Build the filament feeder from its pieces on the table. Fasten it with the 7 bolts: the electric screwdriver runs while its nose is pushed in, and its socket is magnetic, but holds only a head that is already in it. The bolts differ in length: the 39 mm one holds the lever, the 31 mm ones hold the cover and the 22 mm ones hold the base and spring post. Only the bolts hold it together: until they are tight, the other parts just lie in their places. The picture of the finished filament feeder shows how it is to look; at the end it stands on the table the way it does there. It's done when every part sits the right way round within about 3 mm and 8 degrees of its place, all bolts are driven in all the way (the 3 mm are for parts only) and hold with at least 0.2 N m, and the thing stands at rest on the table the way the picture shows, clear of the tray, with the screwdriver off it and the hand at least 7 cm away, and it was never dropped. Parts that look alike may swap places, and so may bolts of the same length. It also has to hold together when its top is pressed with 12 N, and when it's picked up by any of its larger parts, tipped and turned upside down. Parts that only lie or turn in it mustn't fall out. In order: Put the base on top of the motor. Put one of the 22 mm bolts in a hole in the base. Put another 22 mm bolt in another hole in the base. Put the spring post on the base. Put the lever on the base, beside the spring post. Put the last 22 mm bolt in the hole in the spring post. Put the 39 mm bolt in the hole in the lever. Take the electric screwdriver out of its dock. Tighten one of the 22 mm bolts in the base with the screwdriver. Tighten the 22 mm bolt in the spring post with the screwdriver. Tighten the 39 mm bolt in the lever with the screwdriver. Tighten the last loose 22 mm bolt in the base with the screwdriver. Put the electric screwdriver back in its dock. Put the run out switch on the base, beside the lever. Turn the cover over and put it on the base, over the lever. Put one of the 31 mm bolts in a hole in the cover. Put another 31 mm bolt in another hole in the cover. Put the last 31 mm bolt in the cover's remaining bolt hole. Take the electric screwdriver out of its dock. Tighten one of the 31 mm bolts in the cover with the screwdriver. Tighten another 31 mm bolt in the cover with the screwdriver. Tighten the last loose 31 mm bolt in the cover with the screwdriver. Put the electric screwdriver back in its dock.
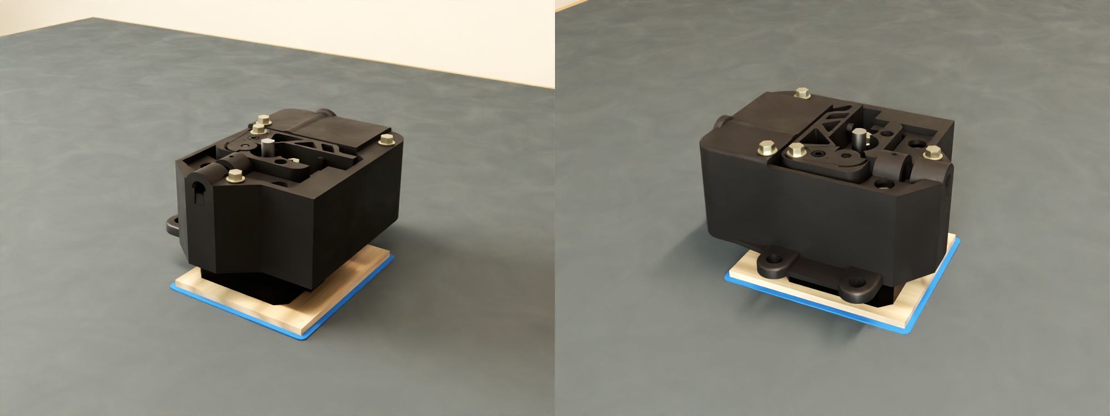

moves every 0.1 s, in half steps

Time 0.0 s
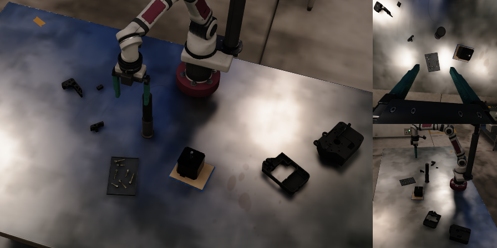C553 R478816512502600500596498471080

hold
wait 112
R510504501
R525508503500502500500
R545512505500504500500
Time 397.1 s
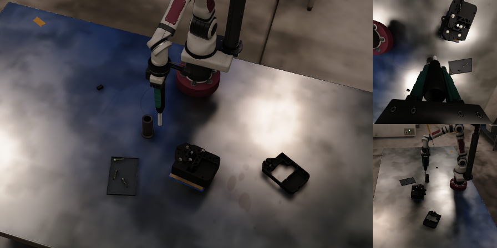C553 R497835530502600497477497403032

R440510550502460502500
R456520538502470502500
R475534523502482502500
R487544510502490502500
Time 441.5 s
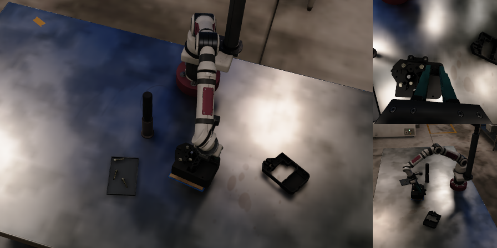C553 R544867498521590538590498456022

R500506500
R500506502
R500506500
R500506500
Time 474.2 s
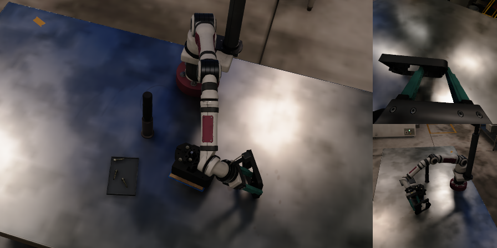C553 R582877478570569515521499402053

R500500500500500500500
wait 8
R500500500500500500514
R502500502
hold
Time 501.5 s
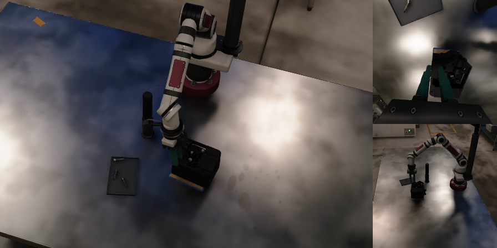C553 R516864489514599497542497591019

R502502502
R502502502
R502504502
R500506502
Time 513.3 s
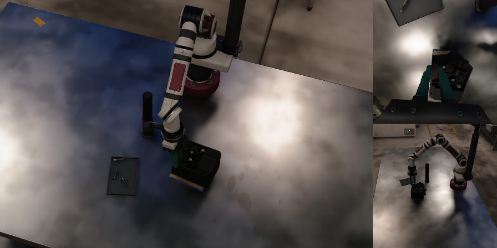C553 R517868489512599497542497591019

R500500500498502502500
R500500500500500504500
hold
R500500500500500502500
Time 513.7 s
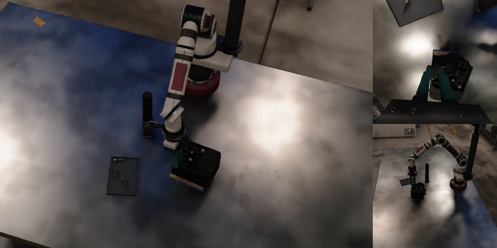C553 R517868489510599497543499591019

R500500500498500502500
R500500500498498502500
R502500500500498502500
R502502500500498504500
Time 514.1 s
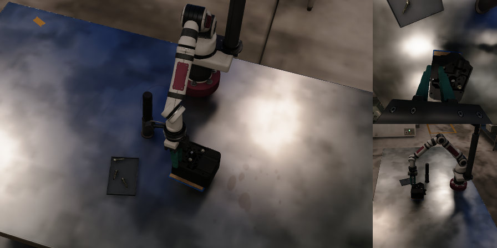C553 R517868489509600496543500590019

R500502500499498504500
R500500500
hold
R500502500500498502500
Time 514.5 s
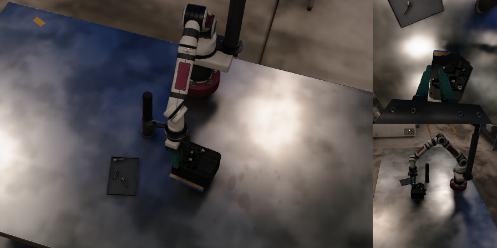C553 R517868489507600495542502591019

hold
R500504500
hold
hold
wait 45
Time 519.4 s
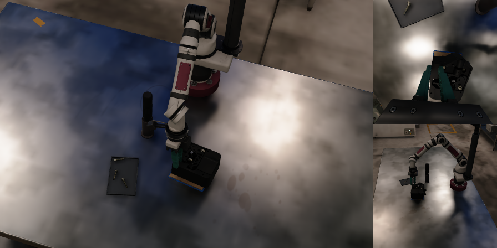C553 R517868489506600495542502591019

hold
R500504500500500500514
R500504500500500500506
hold
hold
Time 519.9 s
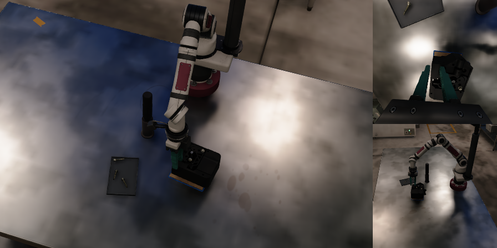C553 R517869489506600495542502591025

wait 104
R500498500
R498492500
R498486502
R496480500498502498500
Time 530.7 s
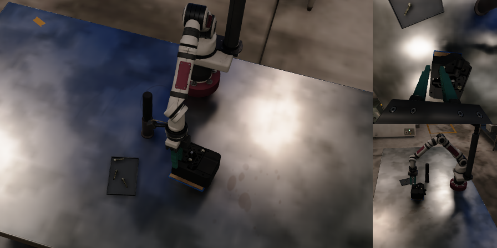C553 R516867489506600495542502591025

R490478499498504498500
R482480498498508496500
R473484497495512493494
R461494495493516491500
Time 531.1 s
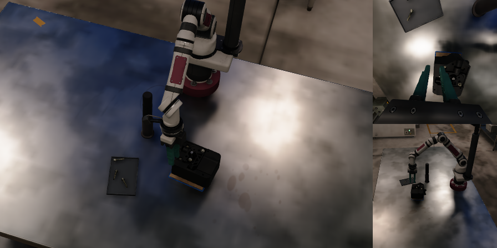C553 R513863489509599492548503588025

R449504494491520489500
R439514493488526485500
R431522492488530483500
R425530493486532484500
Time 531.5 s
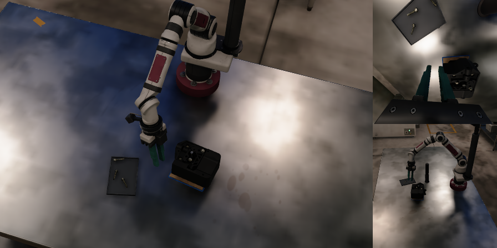C553 R500865487517597482563503577019

R419536494484532484500
R417542496484532484500
R419548498484532484500
R427550499486528488500
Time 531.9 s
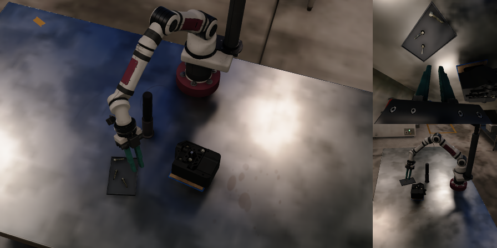C553 R482874486524591467580501560019

R437548500489524489500
R454538500491518491500
R470528500493512495500
R484518500
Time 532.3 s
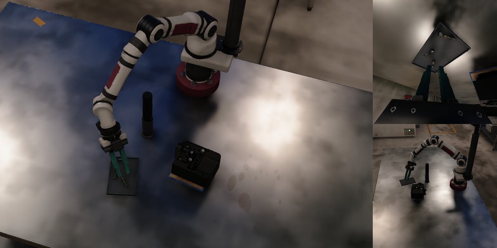C553 R471882485526587458587498549019

hold
hold
hold
R500500500500502500500
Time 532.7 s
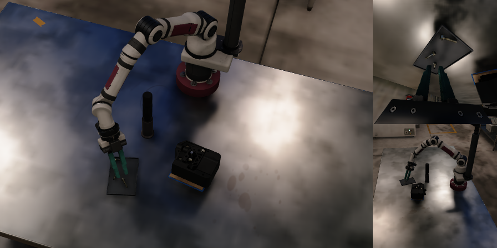C553 R471883485525587457588498548019

hold
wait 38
R502502498
R502504498
R502508498500502500500
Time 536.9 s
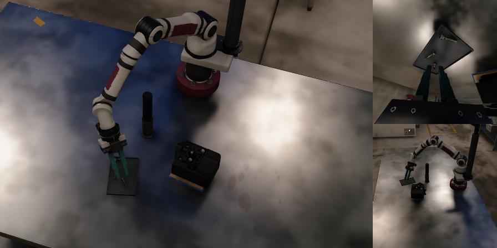C553 R471883485525587457588498548019

R503512496
R503514494
R503514492
R505514493
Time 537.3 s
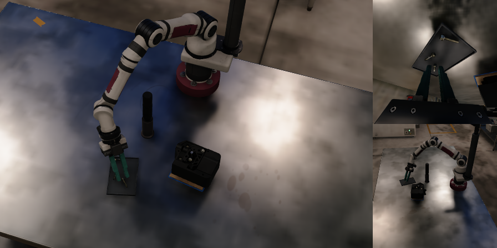C553 R471886484525587457588498547019

R503512496
R501508496
hold
R500502498
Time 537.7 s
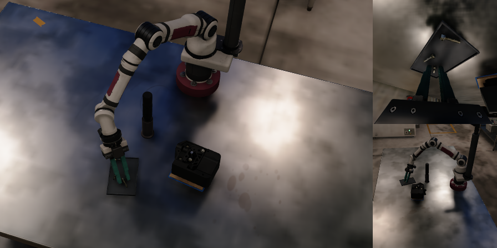C553 R472888483525587457588498547019

R500500500500502500481
R500500500
hold
hold
